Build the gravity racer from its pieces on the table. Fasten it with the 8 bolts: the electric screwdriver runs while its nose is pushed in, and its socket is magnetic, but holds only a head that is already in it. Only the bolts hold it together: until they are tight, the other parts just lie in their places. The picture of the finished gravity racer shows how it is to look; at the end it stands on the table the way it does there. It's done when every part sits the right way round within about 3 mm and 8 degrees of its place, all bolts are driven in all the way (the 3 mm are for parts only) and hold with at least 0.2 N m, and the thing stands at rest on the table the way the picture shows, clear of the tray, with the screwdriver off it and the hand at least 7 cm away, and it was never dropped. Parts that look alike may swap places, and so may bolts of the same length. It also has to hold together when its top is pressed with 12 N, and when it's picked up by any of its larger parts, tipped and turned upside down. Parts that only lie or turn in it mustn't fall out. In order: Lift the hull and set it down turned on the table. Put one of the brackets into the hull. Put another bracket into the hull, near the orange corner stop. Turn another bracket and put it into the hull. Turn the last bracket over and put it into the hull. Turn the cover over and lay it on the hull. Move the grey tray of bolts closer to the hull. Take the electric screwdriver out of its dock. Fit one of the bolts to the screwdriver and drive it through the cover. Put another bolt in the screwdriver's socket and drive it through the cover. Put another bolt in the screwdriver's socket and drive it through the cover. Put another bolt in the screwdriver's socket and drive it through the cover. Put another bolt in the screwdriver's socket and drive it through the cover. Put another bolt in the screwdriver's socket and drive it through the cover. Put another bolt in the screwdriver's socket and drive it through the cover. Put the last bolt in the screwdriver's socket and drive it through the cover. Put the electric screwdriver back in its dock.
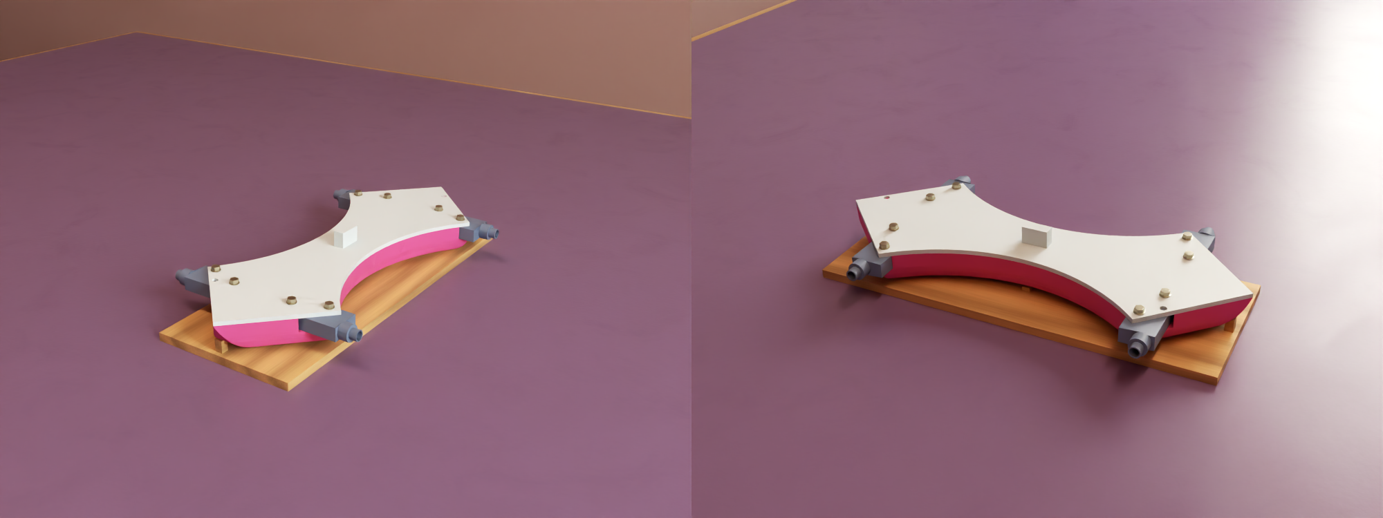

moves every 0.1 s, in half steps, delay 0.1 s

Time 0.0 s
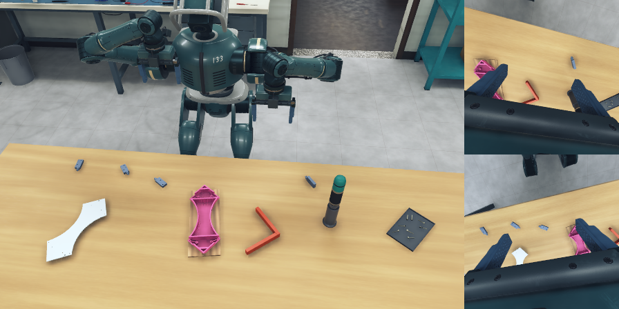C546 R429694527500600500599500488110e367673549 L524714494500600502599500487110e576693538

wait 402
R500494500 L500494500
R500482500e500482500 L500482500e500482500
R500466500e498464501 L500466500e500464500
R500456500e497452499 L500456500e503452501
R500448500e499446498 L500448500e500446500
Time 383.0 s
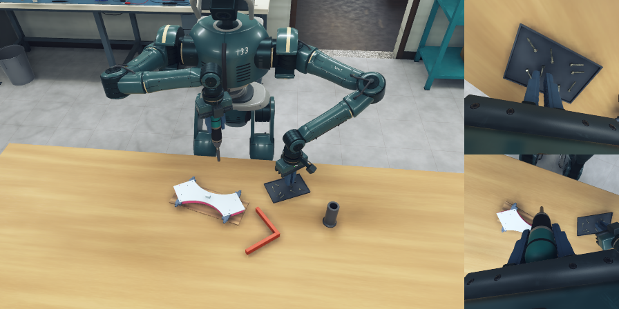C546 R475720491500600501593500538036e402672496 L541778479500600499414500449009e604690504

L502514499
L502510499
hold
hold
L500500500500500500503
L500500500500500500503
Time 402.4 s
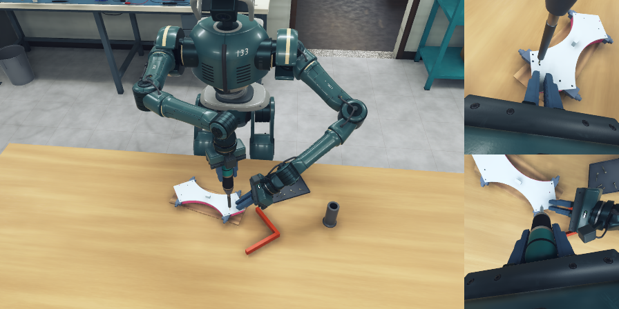C546 R485730445500600501593500538036e426680490 L493772449423563491488500599009e591712496

hold
hold
hold
hold
hold
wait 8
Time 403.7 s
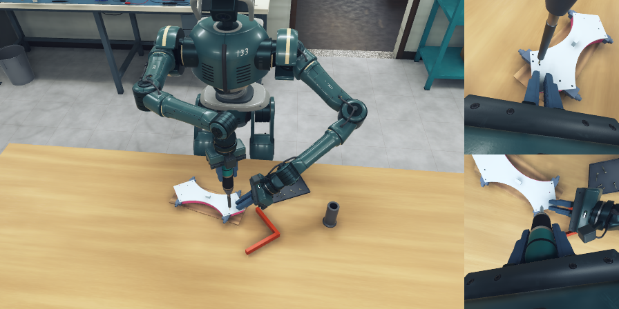C546 R485730445500600501593500538036e426680490 L493772449423563491488500599009e591712496

R500500504
hold
R499500503
R498500501
R500502500
hold
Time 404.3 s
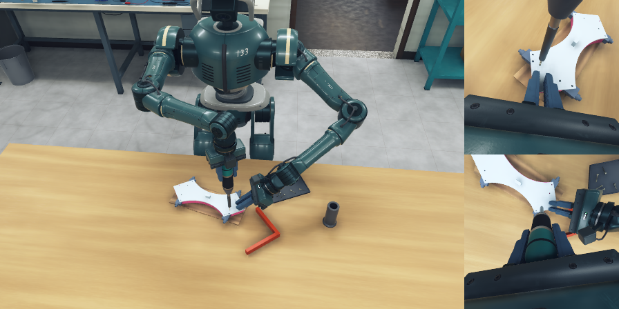C546 R485730446500600501593500538036e425680490 L493772449423563491488500599009e591712496

R501500502
R501500502
R500502500
R500502500
R500504500
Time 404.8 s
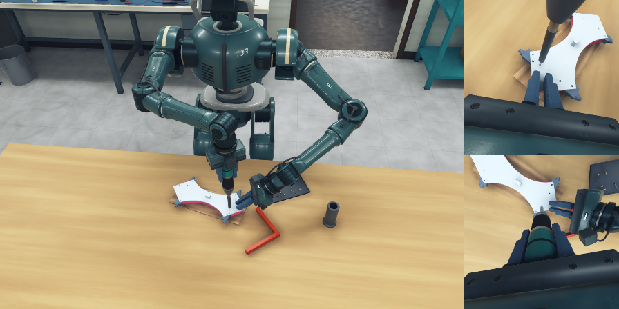C546 R485731446500600501593500538036e425681490 L493772449423563491488500599009e591712496

R500506500
R501508502
R501506502
R500504500
hold
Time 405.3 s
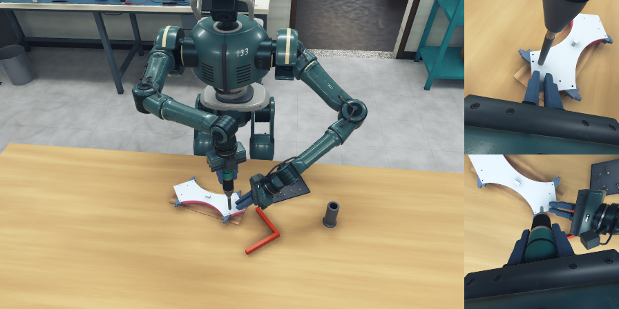C546 R485734446500600501593500538036e425682490 L493772449423563491488500599009e591712496

R500500500
R500498500
hold
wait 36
L500506500
L500512500
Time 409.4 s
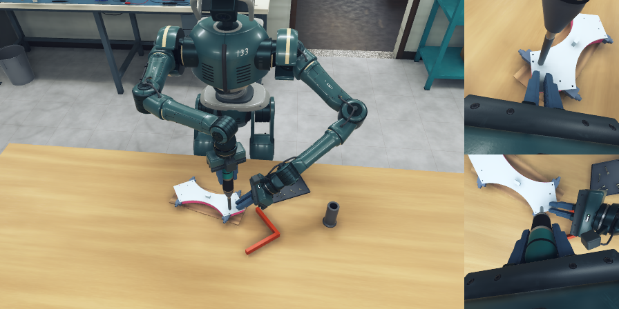C546 R485734446500600501593500538036e425682490 L493772449423563491488500599009e591712496

L500510500
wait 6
R500500500
R500504500
R500508500
R500510500
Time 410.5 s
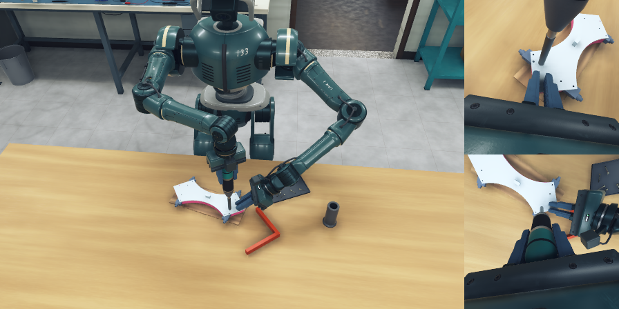C546 R485734446500600501593500538036e425682490 L493772449423563491488500599009e591712496

R500510500
hold
R499510498
hold
hold
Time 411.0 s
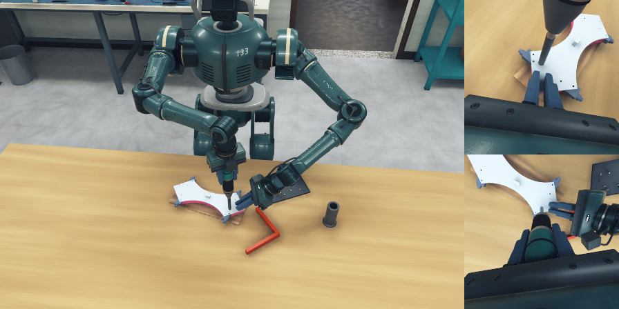C546 R485735446500600501593500538036e425683490 L493772449423563491488500599009e591712496

R502510499
hold
R500510500
R499510498
hold
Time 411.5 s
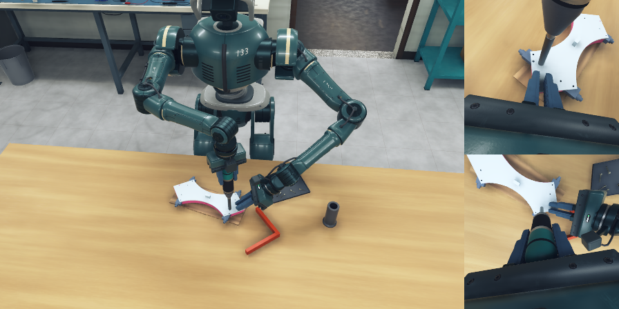C546 R485735446500600501593500538036e425683490 L493772449423563491488500599009e591712496

hold
R500510500
R500512500
hold
hold
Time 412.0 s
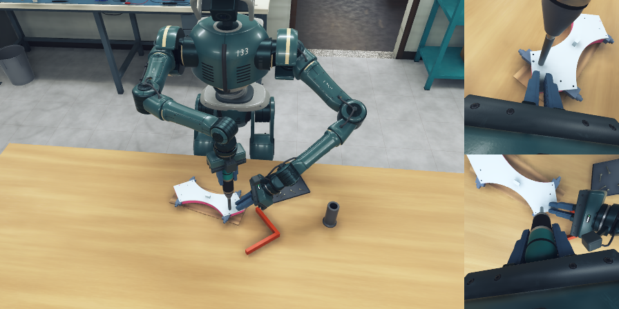C546 R485735446500600501593500538036e425683490 L493772449423563491488500599009e591712496

hold
hold
hold
hold
R499512498
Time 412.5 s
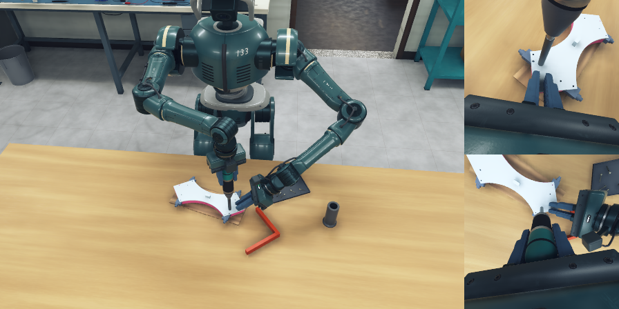C546 R485735446500600501593500538036e425683490 L493772449423563491488500599009e591712496

hold
hold
hold
hold
hold
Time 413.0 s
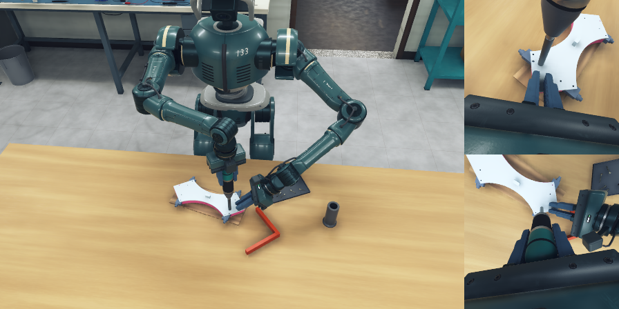C546 R485736446500600501593500538036e425683490 L493772449423563491488500599009e591712496

hold
hold
R500512500
hold
hold
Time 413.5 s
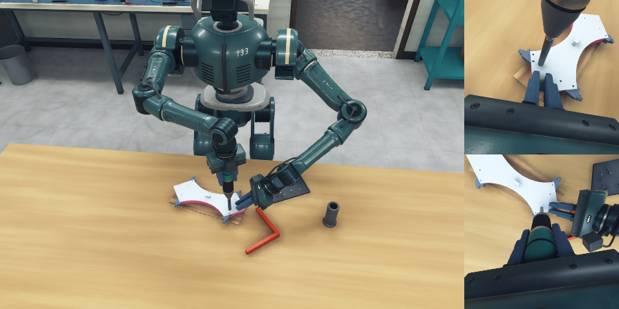C546 R485736446500600501593500538036e425683490 L493772449423563491488500599009e591712496

hold
hold
hold
hold
hold
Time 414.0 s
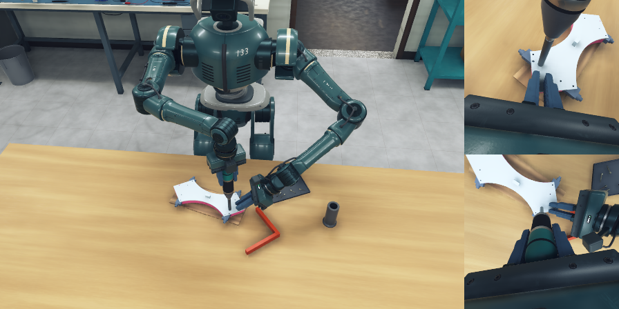C546 R485736446500600501593500538036e425683490 L493772449423563491488500599009e591712496

R499512498
hold
hold
hold
hold
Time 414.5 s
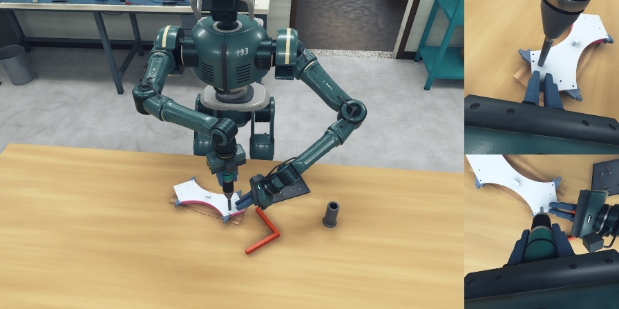C546 R485736446500600501593500538036e425683490 L493772449423563491488500599009e591712496

hold
hold
hold
R502512499
hold
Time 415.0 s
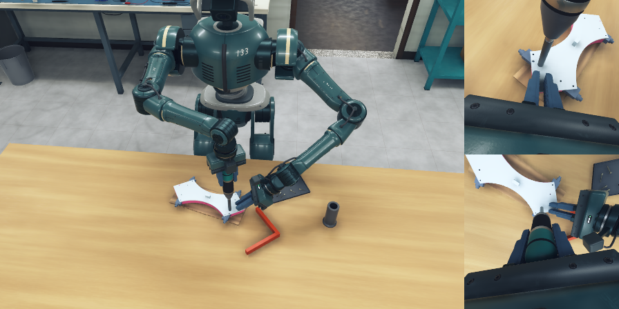C546 R485736446500600501593500538036e425683490 L493772449423563491488500599009e591712496

hold
R499510498
hold
hold
hold
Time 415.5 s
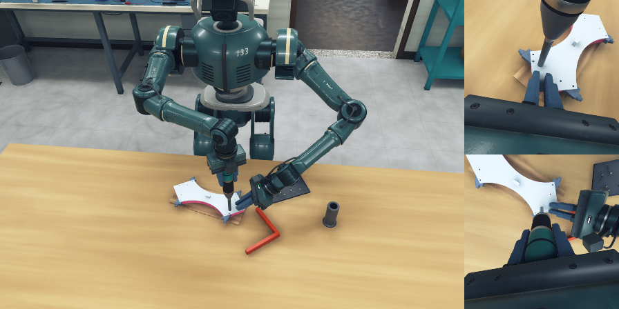C546 R485736446500600501593500538036e425684490 L493772449423563491488500599009e591712496

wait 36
R500504500
R499498498
R499492498
R499486498
R500478500
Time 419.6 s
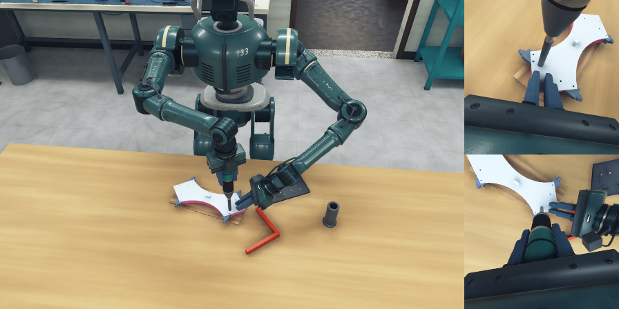C546 R485735446500600501593500538036e425683490 L493772449423563491488500599009e591712496

R500474500 L501506502
R500482500 L501500502
R500486500 L503490503498502496500
R501482502 L508474503495506493500
R499478509 L518468512487516486500
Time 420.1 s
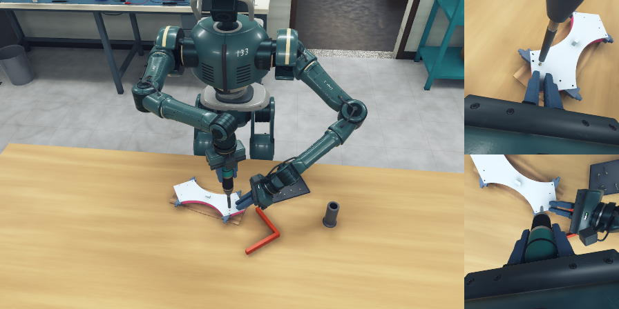C546 R485731446500600501593500538036e425681490 L493772449423564491489500599009e591711496

R497472519 L533476521478528473500
R492470538 L544486531468540461500
R488474564500502500500 L552494536466550456500
R484480581 L558502539468556455505
R482484586 L558508539472558453500
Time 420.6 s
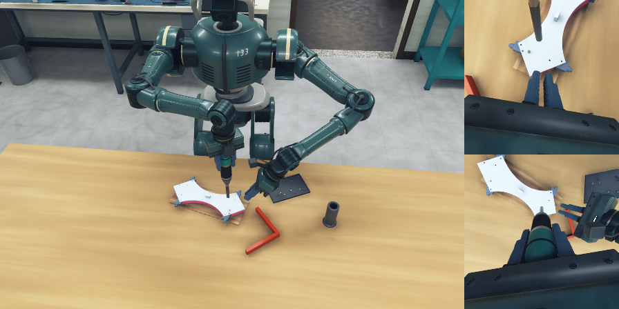C546 R483725455500600500593500537036e419677491 L503766455441581495522522595009e595701496

R482486590502500499500 L558512540476562454500e499468494
R481488593 L561514541480566454500
R479488589 L560516540488566455500
R479486583 L558520539493564457500
R481488567 L546520532495554463500
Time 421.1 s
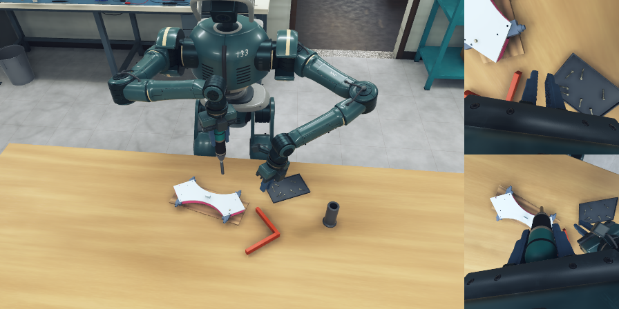C546 R478721479500600500593499537036e406676494 L519768465478598500579518559014e596693495

R487490547 L534516523499540472503
R494494527 L521510513502524484500
R498496512 L509506505501510493495
L501502502
hold
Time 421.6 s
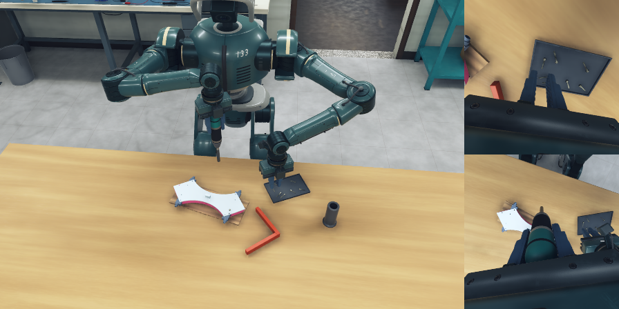C546 R475719490500600501593499537036e402675496 L527772470500600501595500530014e594692493

hold
hold
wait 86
L501508502
L501518506
L499528509
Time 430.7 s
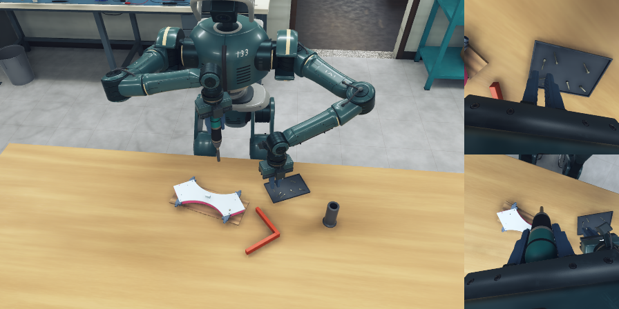C546 R475719490500600501593499537036e402675496 L527773470500600501595500530012e593692493

L499532509
L500526504
L501518502
L501514502
L500512500e497498499
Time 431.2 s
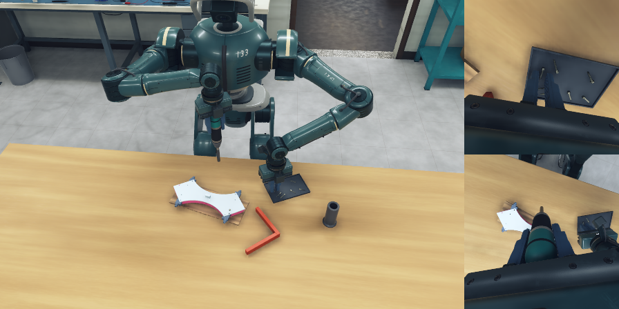C546 R475719490500600501593499537036e402675496 L527780472500600502595500530012e593696493

hold
L500502500
hold
L500500500500500500497
L500500500500500500506
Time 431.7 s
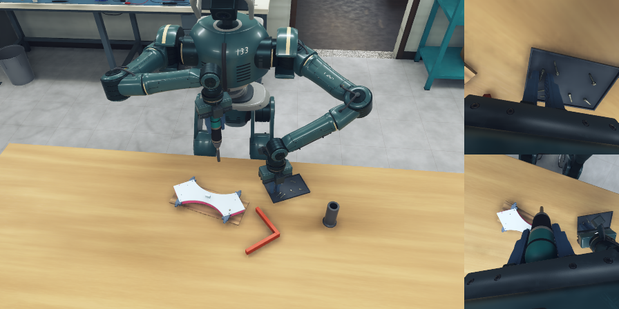C546 R475720490500600501593499537036e402674496 L527781472500600501595500530012e592696493

L500500500500500500504
hold
hold
hold
L500500500500500500495
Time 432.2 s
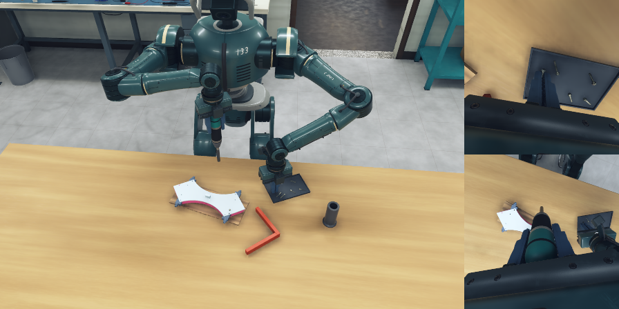C546 R475719490500600501593499537036e402674496 L527781472500600501595500530003e592696493

hold
hold
hold
hold
hold
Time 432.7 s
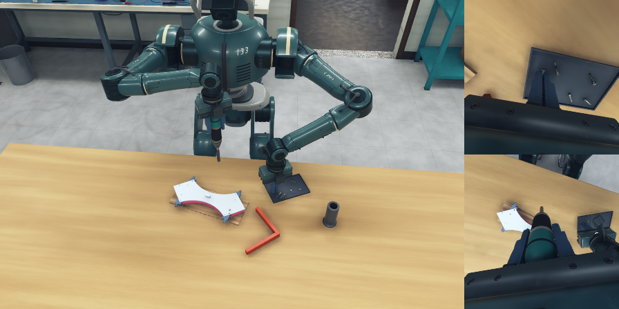C546 R475719490500600501593499537036e402674496 L527781472500600502595500530002e592696493

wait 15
L500498500
L500490500
L497480499499498503500
L487468495502492510500
L472460490507484521500
L452460484510472535500
